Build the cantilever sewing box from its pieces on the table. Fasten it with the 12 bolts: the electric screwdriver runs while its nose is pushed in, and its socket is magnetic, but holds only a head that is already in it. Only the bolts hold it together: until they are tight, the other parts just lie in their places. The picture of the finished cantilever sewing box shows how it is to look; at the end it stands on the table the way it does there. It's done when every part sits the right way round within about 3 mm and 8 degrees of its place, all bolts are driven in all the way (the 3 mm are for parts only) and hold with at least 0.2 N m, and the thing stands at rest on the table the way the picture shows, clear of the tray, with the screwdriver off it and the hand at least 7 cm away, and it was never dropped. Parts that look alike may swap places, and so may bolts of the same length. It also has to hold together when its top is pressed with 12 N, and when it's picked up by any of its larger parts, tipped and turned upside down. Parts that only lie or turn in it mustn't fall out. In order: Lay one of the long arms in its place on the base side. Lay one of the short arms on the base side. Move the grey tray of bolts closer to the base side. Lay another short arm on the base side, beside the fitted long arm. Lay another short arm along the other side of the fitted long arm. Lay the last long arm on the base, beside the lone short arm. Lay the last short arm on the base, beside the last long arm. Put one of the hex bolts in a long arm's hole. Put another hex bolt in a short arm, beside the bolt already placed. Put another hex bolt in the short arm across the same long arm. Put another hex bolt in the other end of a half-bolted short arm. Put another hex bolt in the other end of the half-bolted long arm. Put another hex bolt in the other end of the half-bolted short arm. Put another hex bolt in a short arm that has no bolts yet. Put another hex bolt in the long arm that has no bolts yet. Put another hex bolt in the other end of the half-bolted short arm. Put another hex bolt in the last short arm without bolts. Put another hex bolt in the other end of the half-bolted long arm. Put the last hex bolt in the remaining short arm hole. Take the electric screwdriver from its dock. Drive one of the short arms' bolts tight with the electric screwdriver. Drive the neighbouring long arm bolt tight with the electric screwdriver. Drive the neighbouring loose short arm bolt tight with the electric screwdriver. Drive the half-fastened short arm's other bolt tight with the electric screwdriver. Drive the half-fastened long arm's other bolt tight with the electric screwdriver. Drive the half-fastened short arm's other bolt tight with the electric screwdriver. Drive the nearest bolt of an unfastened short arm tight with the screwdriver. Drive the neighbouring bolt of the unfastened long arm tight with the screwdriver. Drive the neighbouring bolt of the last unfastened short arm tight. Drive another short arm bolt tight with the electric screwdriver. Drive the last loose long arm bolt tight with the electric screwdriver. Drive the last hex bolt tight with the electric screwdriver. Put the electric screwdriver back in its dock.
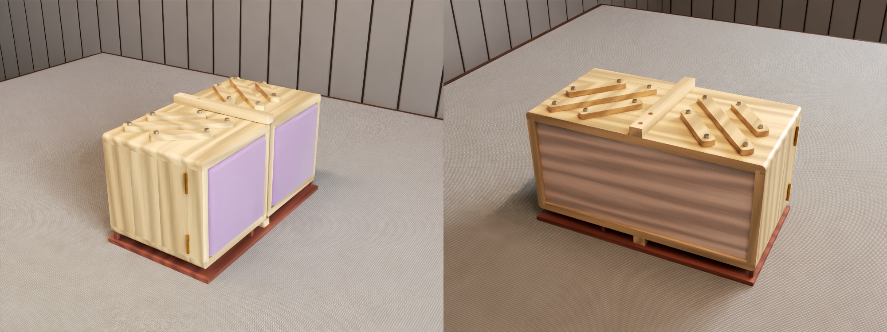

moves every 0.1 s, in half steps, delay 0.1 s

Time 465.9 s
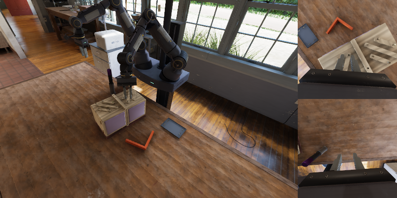C541 R381615494500600500422500563036e438530542 L478635401508594468401505488017e501543483

L588486476527520473500
L601498470533524471500
L604502470534526472500
L604508470536526474500
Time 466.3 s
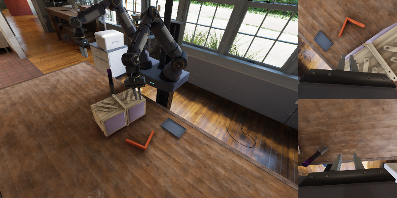C541 R381615493500600500422500563036e438530542 L497633395523596486403524507013e505538469

L602520471538526474500e503514412
L598530472540526476500
L594536473543526476500
L589544475542524479500
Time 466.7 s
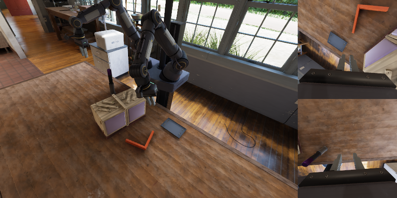C541 R381615494500600500422500563036e438530542 L515638390537593505411534531013e506541455

L585554476544524480500
L584562477545524482500
L582564478545522484500
L579566478545520487500e501588411
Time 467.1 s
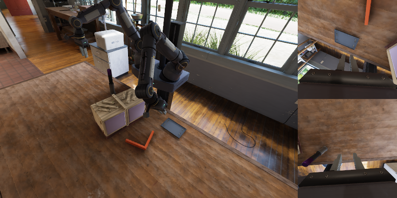C541 R381615493500600500422500563036e438530542 L534651384554580527425530559013e506555430

L577566478545518487500
L572568479545518487500
L571568480545516490500
L566566482543514491500
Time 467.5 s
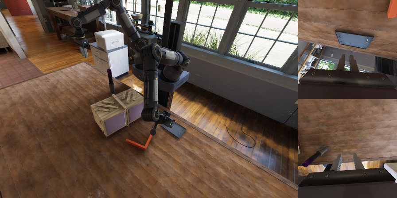C541 R381615493500600500422500563036e438531542 L550665379565563544436514575013e508576412

L556558485537510494500
L539548490526508496500
L523536496514504498500
L507520499
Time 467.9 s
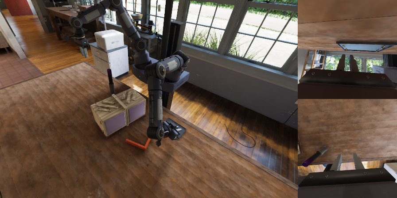C541 R381615493500600500422500563036e438531542 L558675377569551551440500580013e513590405

L503508500
hold
hold
hold
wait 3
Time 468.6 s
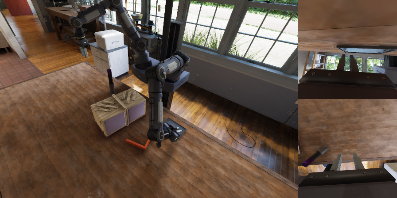C541 R381615493500600500422500563036e438531542 L558677377569550552440500580013e514594404

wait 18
L514500509
L526502517
L533504522
L528504520500502500500
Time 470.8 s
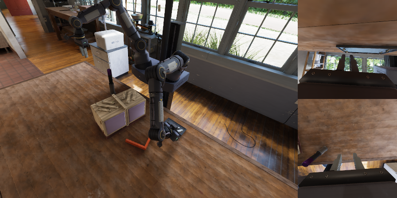C541 R381615493500600500422500563036e438531542 L561677379569550552440500580013e514592404

L523506517
L515510511
L512512508
L511512506e497512500
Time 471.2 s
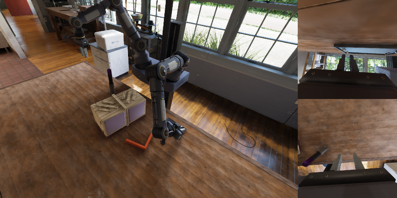C541 R381615493500600500422500563036e438531542 L565679381570550551441500581013e514591404

L507508505
hold
hold
hold
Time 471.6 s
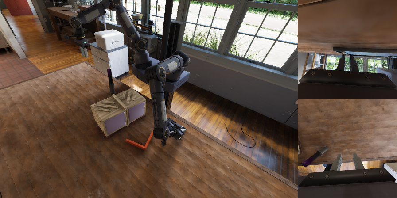C541 R381615493500600500422500563036e438530542 L567681382570550551441500581013e514593404

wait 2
L500498500
L497496500
L497494503
L497496505
L498500507
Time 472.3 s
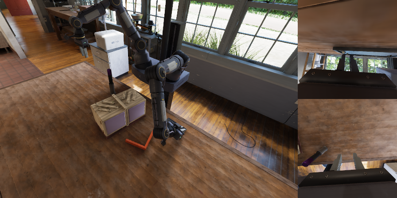C541 R381615493500600500422500563036e438530542 L566680382570550551441500581013e514592404

L498504504
L500506503
L501506502
L501504502
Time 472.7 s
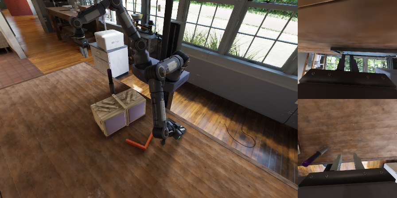C541 R381615493500600500422500563036e438530542 L565681383570550551441500581013e513593404

L501502502
hold
L501500502498500501487
hold
hold
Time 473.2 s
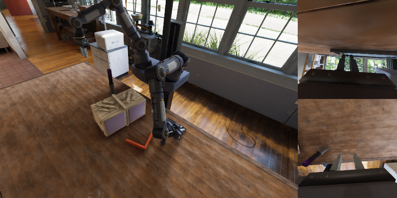C541 R381615493500600500422500563036e438530542 L565681383570551551441500581013e513593404

hold
hold
hold
hold
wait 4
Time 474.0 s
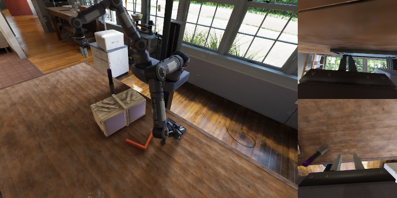C541 R381615493500600500422500563036e438530542 L565681383569551551441500581006e513593404

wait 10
L501496502
L497480503500500503500
L487462506497500508500
L468442515492502518500
L450432522491502526500
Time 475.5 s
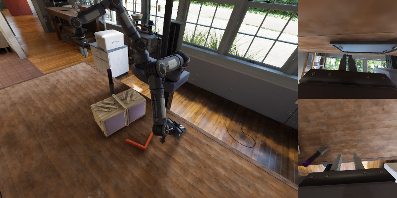C541 R381615493500600500422500563036e438530542 L562675384566556549441499581006e513583407

L434422528490504531500
L431420531488504532500e506382561
L433418533488504532500
L434418531488502532500
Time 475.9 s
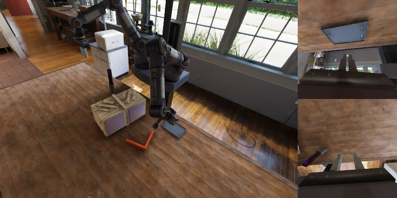C541 R381615494500600500422500563036e438530542 L550661389555572542445494583006e513563416

L432416528487504533500
L430418527487504533500
L427422529487506533500
L421428535485506534500e555426574
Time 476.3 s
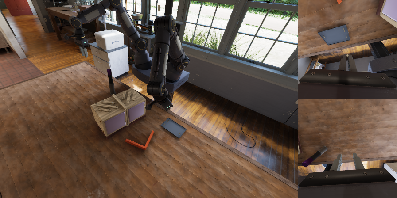C541 R381615493500600500422500563036e438530542 L535644395537587533449489585006e522541430

L418436537484506533500
L411440538482506534500
L407448539482506537500
L404460542482508537500
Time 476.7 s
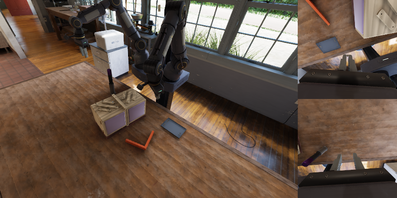C541 R381615493500600500422500563036e438530542 L517630403516597520456489589006e534527445

L402478543481508536500
L399492543479508534500
L395506544481506533500e501494528
L397518543482506531500
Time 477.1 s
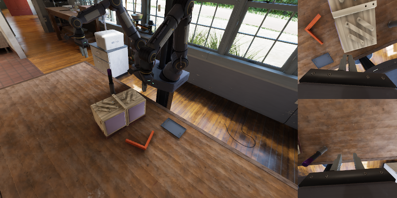C541 R381615493500600500422500563036e438530542 L494627413489599504465492593006e544522455

L397526543482506531500
L405528541481506530500
L417528539483506526500
L437524531486506520500
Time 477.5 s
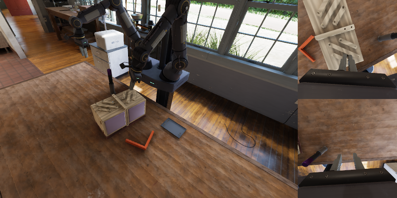C541 R381615493500600500422500563036e438531542 L475632420472596494469497595006e539522458

L465524518492502512500
L487522506497500505500
L498514501
hold
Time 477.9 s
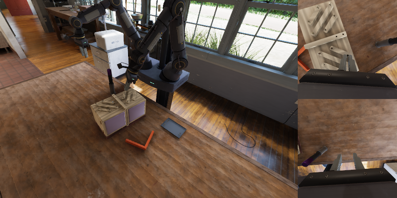C541 R381615493500600500422500563036e438531542 L468637424465593489471500596006e533524458

hold
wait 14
L503500500
L501506502
L503510503
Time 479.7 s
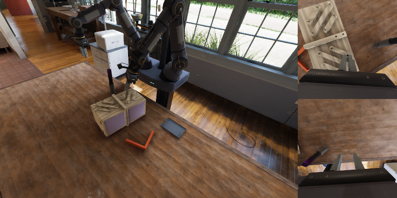C541 R381615494500600500422500563036e438531542 L468637424465593489471500596006e533524458

L503510503
L501508502
L501506502
L503504500
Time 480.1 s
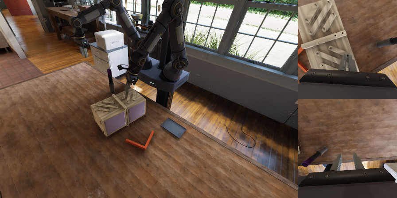C541 R381615494500600500422500563036e438531542 L468639424465593489471500596006e532525457

hold
hold
hold
hold
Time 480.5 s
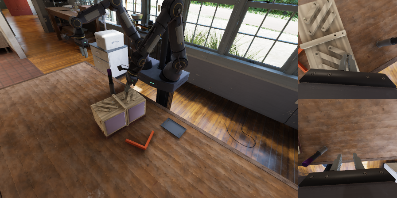C541 R381615494500600500422500563036e438530542 L468640424465593490471500596006e532525457

hold
hold
L503502503
L503504503
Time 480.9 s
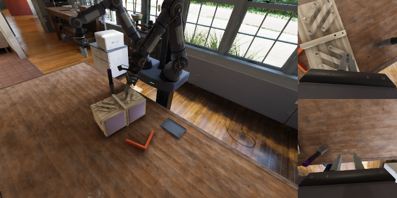C541 R381615494500600500422500563036e438530542 L468640424465593490471500596006e532525457

hold
L504504502
L503504500
L503504500
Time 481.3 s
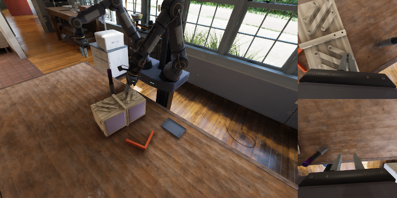C541 R381615494500600500422500563036e438530542 L468641424464593489470500596006e531525456

L503502500
hold
hold
hold
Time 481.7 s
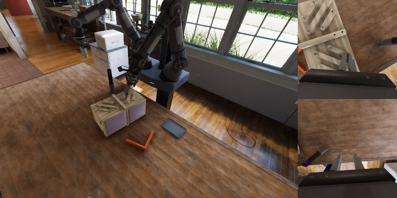C541 R381615494500600500422500563036e438530542 L468641424465593490471500596006e531526456

hold
hold
hold
hold
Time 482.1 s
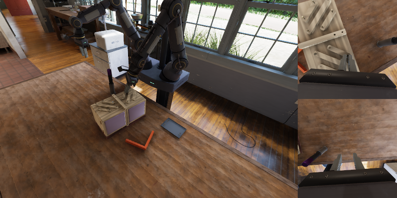C541 R381615494500600500422500563036e438530542 L468641424465593489471500596006e531526456

hold
hold
hold
hold
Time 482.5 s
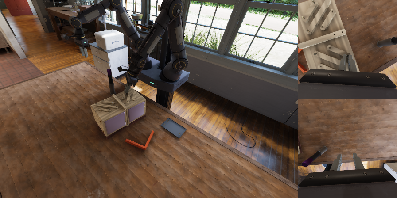C541 R381615494500600500422500563036e438530542 L468641424465593489471500596006e531526456

hold
hold
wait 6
L503500500500500500514
hold
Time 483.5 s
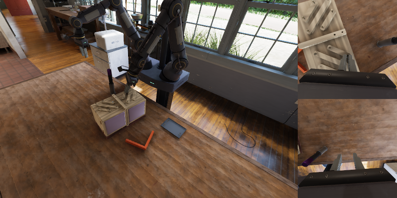C541 R381615494500600500422500563036e438530542 L468641424465593489471500596006e531526456

hold
hold
hold
hold
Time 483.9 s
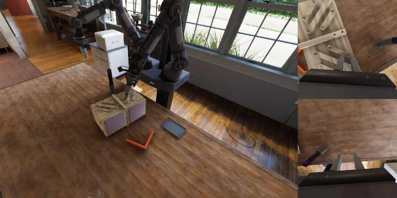C541 R381615494500600500422500563036e438531542 L468642424465593490471500596020e531526456

L503490500
L503474500502500499500
L515460492505498496493
L534456478509496489500e528488507
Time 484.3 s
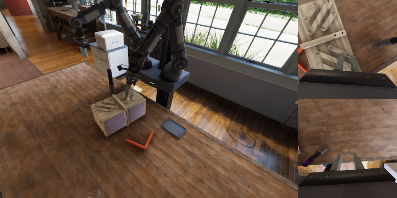C541 R381615494500600500422500563036e438531542 L468638424465593490470499596020e532525457

L556460461517494483500
L577476448521492476500
L590488439523492472500
L593494439523490472500e491512465
